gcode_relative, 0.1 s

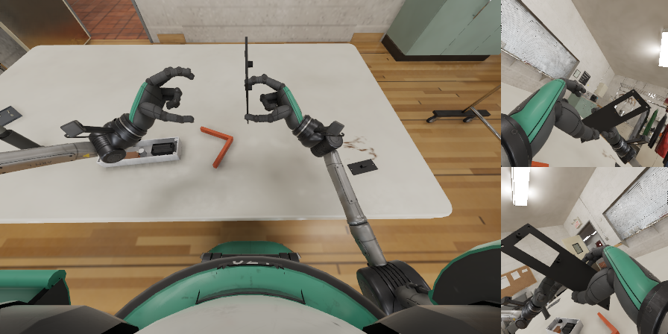R 480 1 215, 0 100 1, 86 -1 50, 65, tips 15 7 124, 23 87 125, 6 87 125, -10 43 56, -22 42 51. L 459 142 242, 3 -100 1, -87 -3 -50, 85, tips 15 4 124, 23 -97 125, 6 -96 126, -9 -40 66, -22 -39 60. Base. Head 0 52. Camera 137 0 493, 49 0 -87, 0 -100 0

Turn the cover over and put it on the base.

T1 G91 G1 X0.0 Y0.0 Z0.0 A0.0 B0.0 C0.0 S49.9
T2 G91 G1 X0.2 Y-1.9 Z-0.4
